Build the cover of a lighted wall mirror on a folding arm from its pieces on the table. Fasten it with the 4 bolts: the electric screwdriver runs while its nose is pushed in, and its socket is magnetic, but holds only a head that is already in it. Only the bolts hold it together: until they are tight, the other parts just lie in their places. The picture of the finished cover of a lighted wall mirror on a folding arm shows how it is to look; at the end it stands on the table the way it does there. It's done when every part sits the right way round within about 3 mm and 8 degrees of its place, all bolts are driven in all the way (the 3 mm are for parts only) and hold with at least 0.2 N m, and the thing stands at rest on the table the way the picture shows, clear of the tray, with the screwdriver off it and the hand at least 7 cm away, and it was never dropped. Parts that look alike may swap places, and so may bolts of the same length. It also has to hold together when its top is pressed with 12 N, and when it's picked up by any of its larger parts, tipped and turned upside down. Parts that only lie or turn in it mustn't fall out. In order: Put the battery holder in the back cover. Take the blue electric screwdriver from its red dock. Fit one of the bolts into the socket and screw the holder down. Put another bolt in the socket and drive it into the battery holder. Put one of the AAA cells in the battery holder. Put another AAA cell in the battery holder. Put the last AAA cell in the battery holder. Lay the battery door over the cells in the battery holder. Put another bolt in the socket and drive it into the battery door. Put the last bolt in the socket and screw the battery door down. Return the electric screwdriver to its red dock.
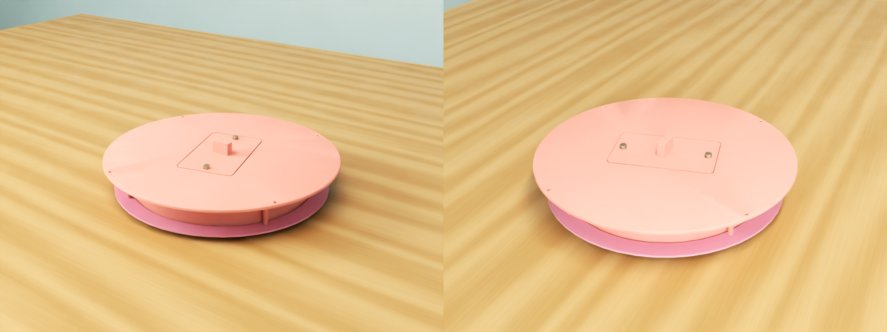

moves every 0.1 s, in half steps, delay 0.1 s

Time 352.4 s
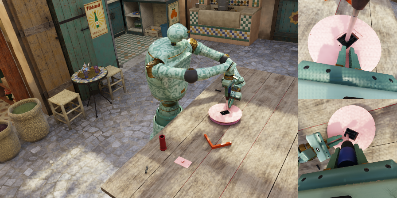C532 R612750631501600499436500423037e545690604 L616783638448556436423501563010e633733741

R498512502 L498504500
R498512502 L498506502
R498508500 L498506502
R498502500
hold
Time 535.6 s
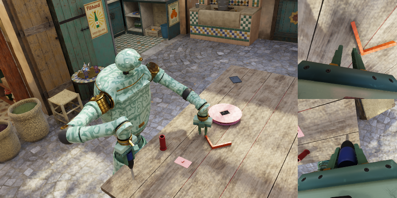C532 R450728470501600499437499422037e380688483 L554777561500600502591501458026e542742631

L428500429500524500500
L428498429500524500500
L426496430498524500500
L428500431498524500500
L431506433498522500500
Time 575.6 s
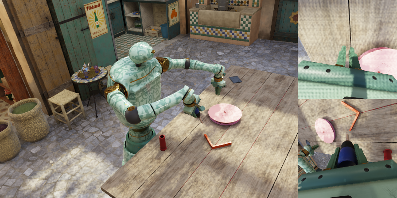C532 R546725552531587537445549432037e461689513 L607777679501600502554501416010e553726727

B500557500
B500558500
B500558500
B500558501
B500558501
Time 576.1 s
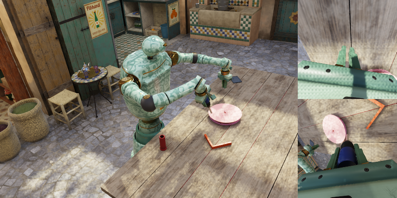C532 R566725577531587537446549432037e480689537 L627777703501600501554501416010e572726751

B500558500
B500556500
B500554501
B500551501
B500548500
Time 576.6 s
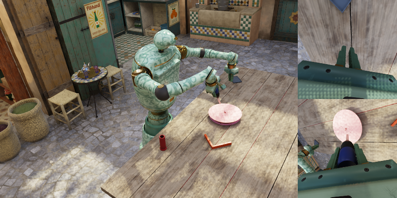C532 R585725601531587537446549431037e500689561 L646777727501600501555501416010e591726775

B500545500
B500541500
B500536501
B500532501
B500527500
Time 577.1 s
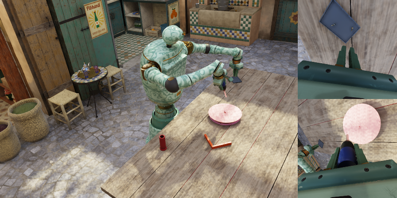C532 R600725619531587537446548431037e515689579 L661777746501600501555501416010e606726794

B500521500
B500516500
B500510500
hold
hold
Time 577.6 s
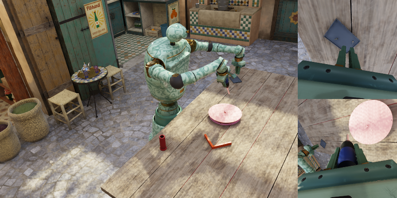C532 R607725628531587537446548431037e521689587 L667777754501600501555501416010e613726802

hold
hold
hold
hold
hold
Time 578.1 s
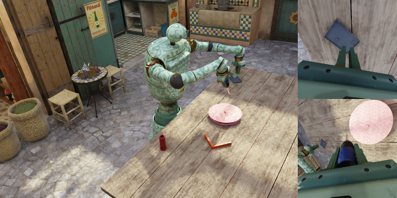C532 R607725628531587537446549431037e521689588 L667777754501600501555501416010e613726802

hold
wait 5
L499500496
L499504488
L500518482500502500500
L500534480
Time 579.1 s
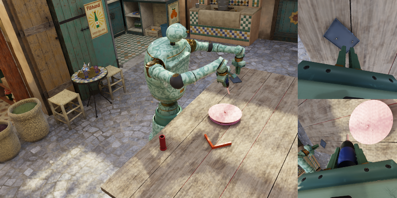C532 R607725628531587537446549431037e521689588 L667778753501600501555501416010e613727801

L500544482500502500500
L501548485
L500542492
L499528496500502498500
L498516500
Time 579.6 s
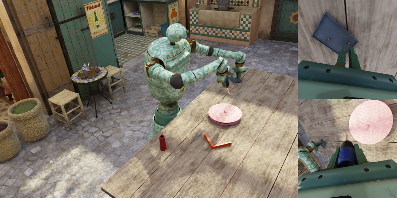C532 R607725628531587537446549431037e521689588 L668789749500600502554501416010e613735796

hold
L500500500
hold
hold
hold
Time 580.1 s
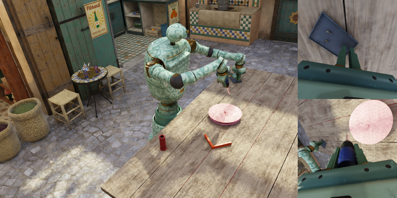C532 R607725628531587537446549431037e521689588 L668791749501600502553501415010e612736795

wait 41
L498492502
L499486504500494500500
L499482506500484500500e501492506
L499482515500474500500
L499486523498458500500
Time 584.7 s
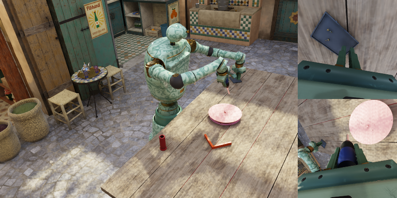C532 R607725628531587537446549431037e521689588 L668789749501600502557501418010e612735796

L498492529498446500500
L496496531500438500500e492480522
L495498534500434502500
L495500534500432502500
L497502533500436500500e490486519
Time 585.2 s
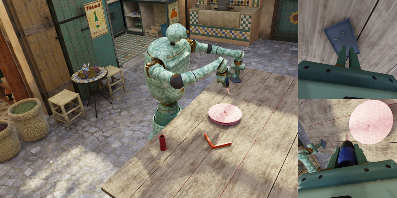C532 R607725628531587537446549431037e521689587 L667787757500600501590501457010e611729802

L498508527500446500500
L498512521500458500500
L501514512502472500500
L499514506500484500500
L498510502
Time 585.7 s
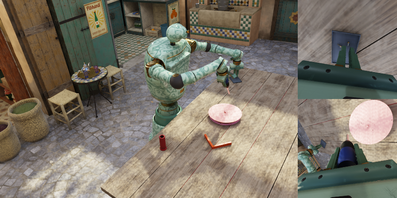C532 R607725628531587537446549431037e521689587 L667790763499600501600500501010e608727806

L498506502
hold
hold
hold
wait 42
L500500500500498500500
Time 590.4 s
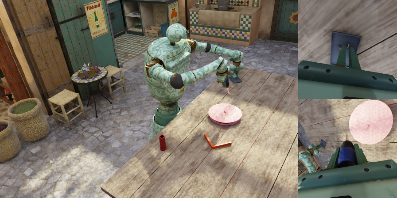C532 R607725628531587537446549431037e521689587 L667791764499600501600501504010e608728805

L500502500500496500500
L500506502500492500500
L502508502500488500500
L502506500500490500500
L500506500500494500500
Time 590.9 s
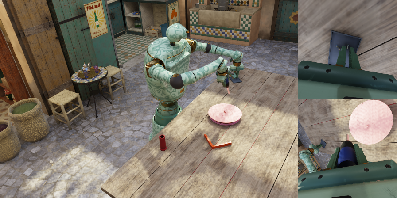C532 R607725628531587537446549431037e521689587 L668793764499600501599501511010e608729805

L498506500
L498506498
L498506498
L500504500
L500504500
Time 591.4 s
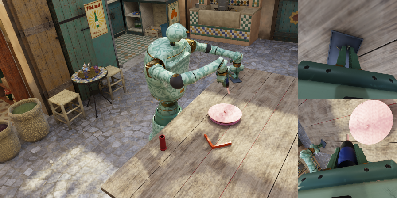C532 R607725628531587537446549431037e522689587 L667795763499600501599501512010e608730804

L500500500
hold
hold
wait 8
L500500500500500500490
hold
